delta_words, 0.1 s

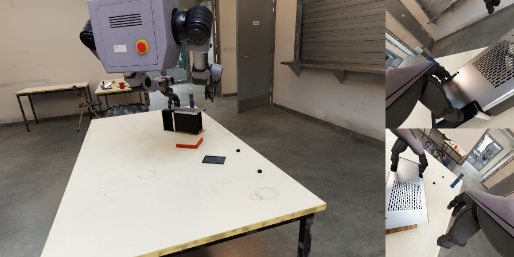R 89 365 1638, 0 100 0, -29 0 96, 62, tips 15 5 125, 24 89 126, 5 75 122, -14 79 121, -36 83 110. L -165 425 1706, 0 100 1, -54 0 -84, 78, tips 15 0 125, 25 -93 126, 5 -93 125, -15 -93 121, -38 -93 108. Base. Camera 591, -2 33 94, 100 7 0

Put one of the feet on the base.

R right 0 open 5t500483498i501515498m500468460r503460455l509456473 L close 1t500500500i500500500m500500500r500500500l500500500 B500500500
